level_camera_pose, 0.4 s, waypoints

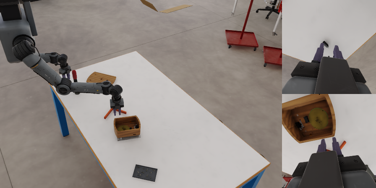R -137 1367 1413, 0 100 0, -98 0 -18, 24. L -628 1462 1940, 0 100 -1, -60 0 -80, 34. Base. Camera 2277, 2 64 77, 100 -3 0
R466842603500600500402500482024 L343865735500600499440500420034 B500500500

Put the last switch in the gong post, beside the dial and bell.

L341866736500600500477500403031
